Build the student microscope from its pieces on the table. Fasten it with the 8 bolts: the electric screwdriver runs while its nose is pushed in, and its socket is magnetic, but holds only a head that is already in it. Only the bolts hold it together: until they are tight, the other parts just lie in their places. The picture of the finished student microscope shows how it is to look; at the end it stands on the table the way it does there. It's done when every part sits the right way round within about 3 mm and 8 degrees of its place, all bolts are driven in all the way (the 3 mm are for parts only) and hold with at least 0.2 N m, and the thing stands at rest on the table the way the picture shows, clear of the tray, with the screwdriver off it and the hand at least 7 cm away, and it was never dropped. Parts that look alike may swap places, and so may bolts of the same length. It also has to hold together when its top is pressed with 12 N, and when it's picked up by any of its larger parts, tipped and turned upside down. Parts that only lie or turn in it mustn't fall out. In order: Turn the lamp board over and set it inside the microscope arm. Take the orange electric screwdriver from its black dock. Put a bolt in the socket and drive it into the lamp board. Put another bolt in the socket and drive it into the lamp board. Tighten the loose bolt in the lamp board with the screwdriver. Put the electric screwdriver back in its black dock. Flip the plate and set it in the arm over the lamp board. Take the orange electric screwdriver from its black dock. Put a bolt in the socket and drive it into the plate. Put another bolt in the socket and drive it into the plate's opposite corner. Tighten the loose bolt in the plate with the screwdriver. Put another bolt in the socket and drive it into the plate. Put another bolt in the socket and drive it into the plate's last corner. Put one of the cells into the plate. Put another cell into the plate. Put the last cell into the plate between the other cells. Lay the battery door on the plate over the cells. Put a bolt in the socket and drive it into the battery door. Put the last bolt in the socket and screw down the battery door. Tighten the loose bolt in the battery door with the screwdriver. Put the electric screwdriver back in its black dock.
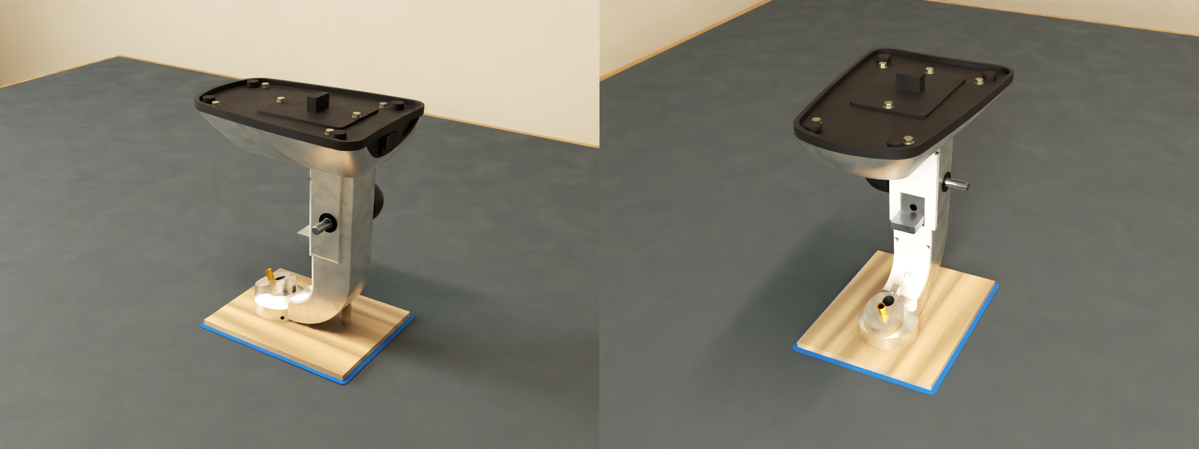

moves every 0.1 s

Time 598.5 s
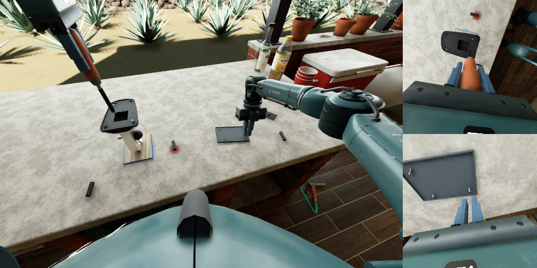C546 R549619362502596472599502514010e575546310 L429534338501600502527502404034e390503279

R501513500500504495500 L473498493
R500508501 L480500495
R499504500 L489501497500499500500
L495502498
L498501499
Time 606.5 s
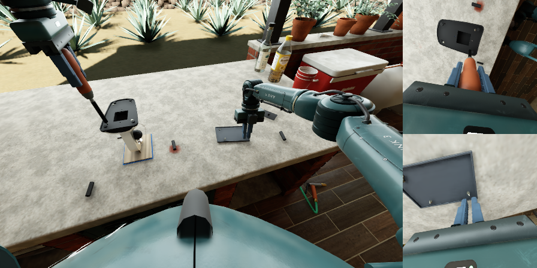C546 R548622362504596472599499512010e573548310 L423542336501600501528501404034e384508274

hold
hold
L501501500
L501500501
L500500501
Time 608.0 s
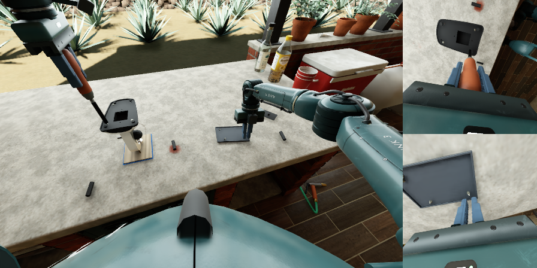C546 R548622362504596472599499512010e573548310 L423543336501600501528501404034e384508275

L500500500
L500500500
L500500500
L500500500
L500500500
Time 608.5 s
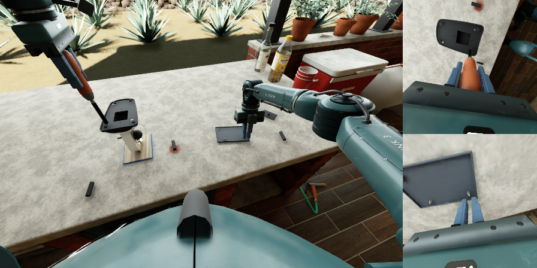C546 R548622362504596472599499512010e573548310 L423543336501600501528501404034e384508274

hold
hold
hold
Le500538517
hold
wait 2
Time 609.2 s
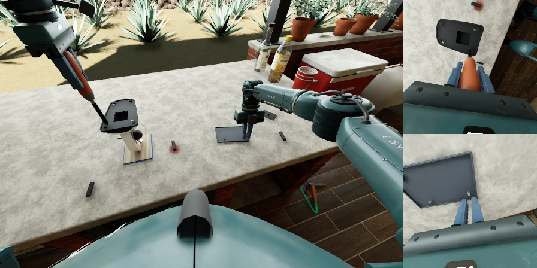C546 R548623362504596472599499512010e573548310 L423544336501600501528501404034e384519278

hold
hold
hold
hold
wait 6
L500501501
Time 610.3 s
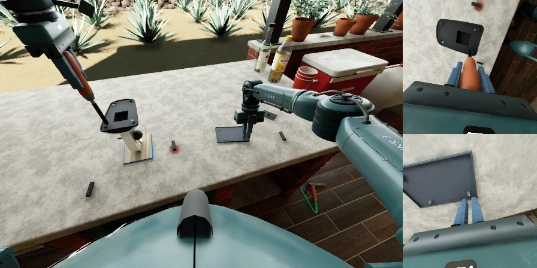C546 R548623362504596472599499512010e573548310 L423544336501600501528501404034e384519278

L500503501
L500504500
L500505500
hold
L500504501
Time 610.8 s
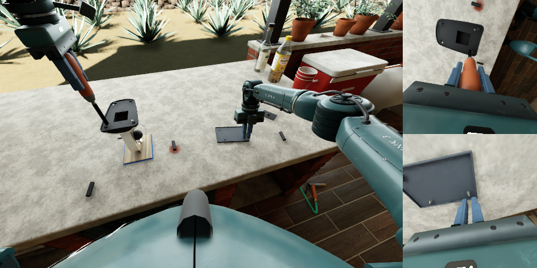C546 R548623362504596473599499512010e572549310 L423545336501600501528501404034e383519279

hold
L500504501
hold
hold
L500504501
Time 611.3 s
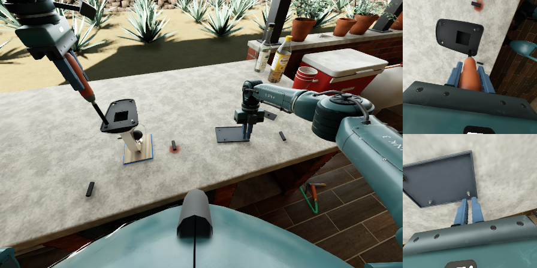C546 R548623362504596473599499512010e572549310 L423545336501600501528501404034e383519279

hold
hold
L500504501
hold
hold
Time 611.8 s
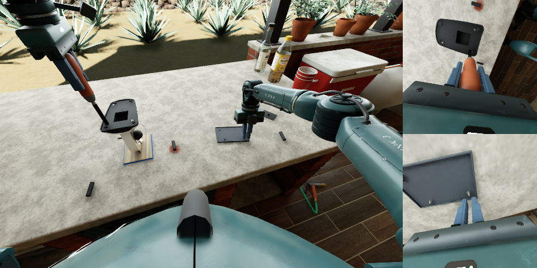C546 R548623362504596473599499512010e572549310 L423545336501600501528501404034e383519279

L500505501
hold
hold
hold
hold
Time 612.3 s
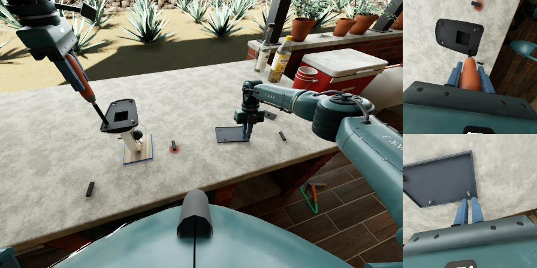C546 R548623362504596473599499512010e572549310 L423545336500600501528501404034e383519279

hold
hold
hold
hold
hold
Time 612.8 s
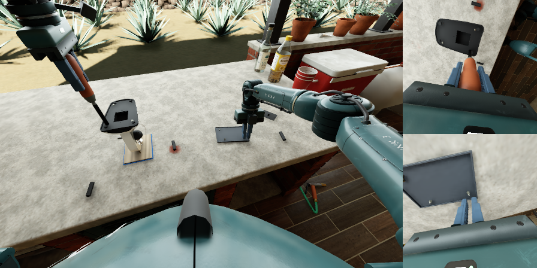C546 R548623362504596473599499512010e572549310 L423545336500600501528501404034e383519279

L500505501
hold
L499504501
hold
hold
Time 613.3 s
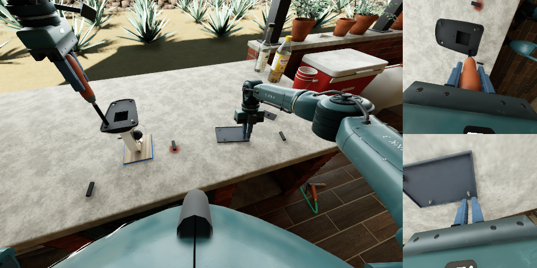C546 R548623362504596473599499512010e572549310 L423545336501600501528501404034e383519279

L500504501
hold
L500505501
hold
hold
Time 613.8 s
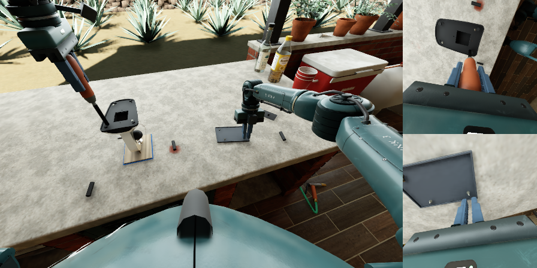C546 R548623362504596473599499512010e572549310 L423546336501600501528501404034e383519279

hold
hold
hold
hold
hold
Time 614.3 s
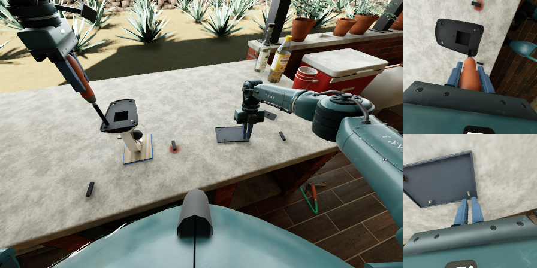C546 R548623362504596473599499512010e572549310 L423546336501600501528501404034e383519279

hold
hold
hold
L500505501
hold
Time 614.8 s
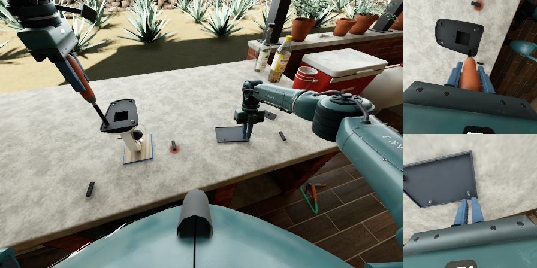C546 R548623362504596473599499512010e572549310 L423546336501600501528501404034e383519279

hold
L499504501
hold
hold
hold
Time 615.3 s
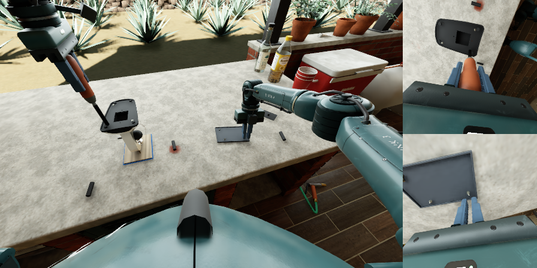C546 R548623362504596473599499512010e572549310 L423546336501600501528501404034e383520279

hold
hold
Le502523508
hold
hold
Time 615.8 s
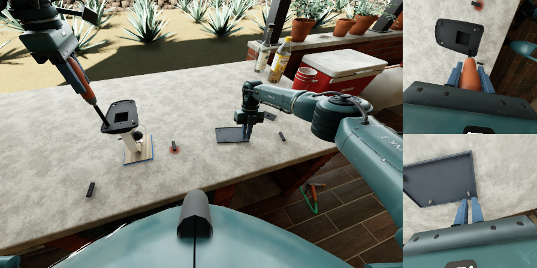C546 R548624362504596473599499512010e572549310 L423547336501600501529501404034e384526281

hold
L500502500
L500498501e499496498
L500491501e500488498
L500485500e501483498
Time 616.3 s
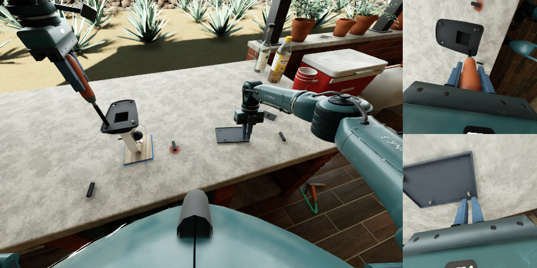C547 R549624362504596472599499512010e572549310 L423545336501600501528500404034e384524280

L500480500
L500485499e502487499
L500492500
hold
hold
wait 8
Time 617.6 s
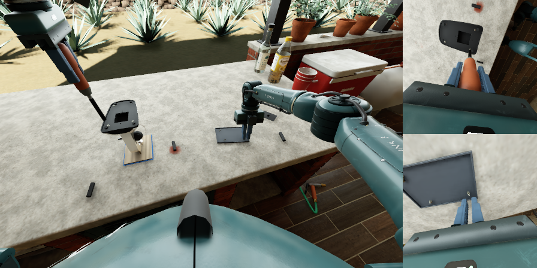C546 R548624362504596472599499512010e572549310 L423540336501600501528501404034e385519280

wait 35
R500501500
R500503500500501500500
R500505501500502500500
R500505501501503500500
R499504500
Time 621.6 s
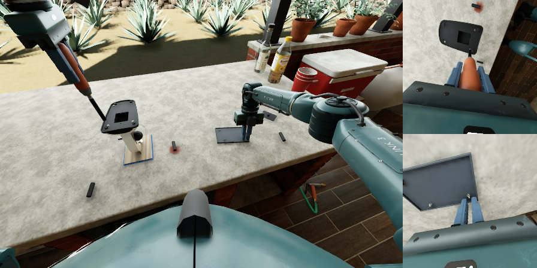C546 R548625363503596473600499509010e571550310 L423540336501600501528501404034e385519280

R500504500
R500503500
R500503500
R500503500
R500504500
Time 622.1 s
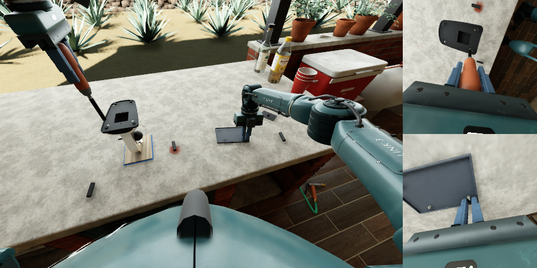C546 R548627363503596473600499509010e571551310 L423540336501600501528501404034e385519280

R500503500
R500500500
hold
hold
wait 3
R500500500500500500490
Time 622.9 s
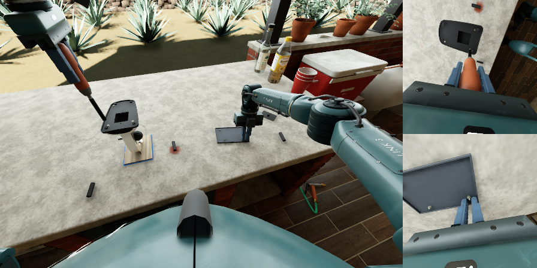C546 R548627363503596473600499509010e571551310 L423540336501600501528501404034e385519280

hold
hold
hold
hold
hold
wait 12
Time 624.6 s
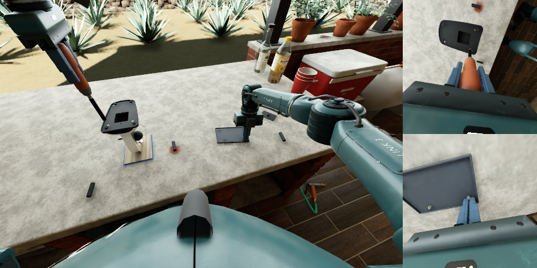C546 R548627363503596473600499509002e571551310 L423540336501600501528501404034e385519280

hold
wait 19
R500499499 L503498501500502500500
R500497500 L508497502500504500500e504494503
R500493500500499501500 L516495504500508500500e508489505
R500487500500498503500 L523493505500512500500e512484508
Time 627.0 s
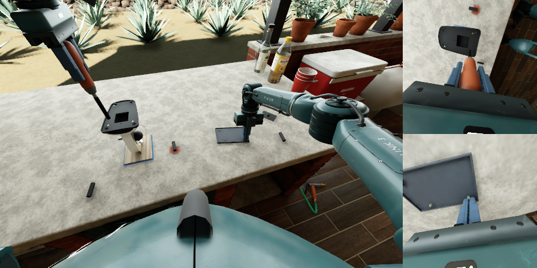C546 R548625363502596473600500510002e572550310 L427539337501600501520501402034e387516281

R497482500500494507500 L532491508500517500500e518480511
R493479500500489511500 L539490510500521500500e524476513
R484480498502483517500 L544492511500524500500e529474514
R477482497503478522500 L546493511501524500500e533474513
R468486495505474525500 L547496512501524500500
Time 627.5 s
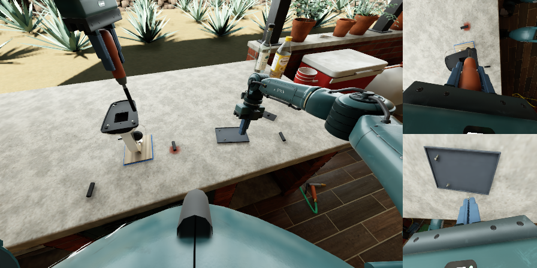C546 R542616362486596474592522532002e579547309 L446535342501600501485501401034e399504288

R462491494508473527500 L546500513500525500500e535491519
R457495494510472529500 L544508511500525500500
R456498493512473529500 L541515510500525500500
R455499493515474529500 L539523509500525500500
R455498494517475529500 L537527510500525500500
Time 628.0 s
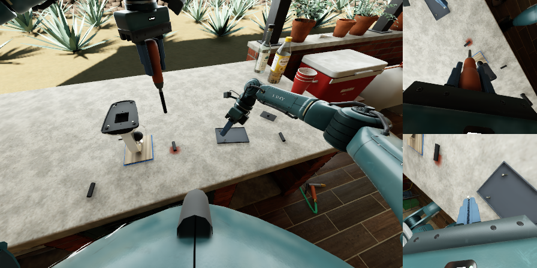C546 R518613358449583476540547579002e581554306 L471543349501600500440500420034e416505298

R456497494519476528500 L533531509500524499500
R455495493521477528500 L529534508500523499500
R457494493523480527500 L526533507500520500500
R459495493523482526500 L523530504501517500500
R466495494520485522500 L518524503501513500500
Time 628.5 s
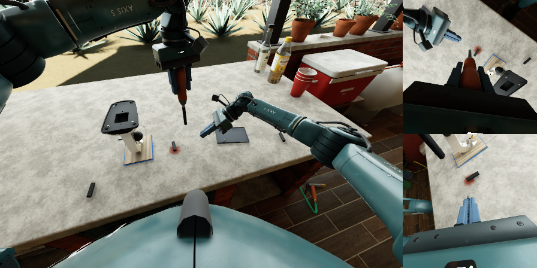C546 R496611354422559479488520597002e578565303 L485560352501600500415501447034e427514304

R471495495517489518500 L511519504500509500500
R479496497513493512500 L506513503
R487498498508496508500 L503508500500502500500
R494499499504498504500 L501503499
hold
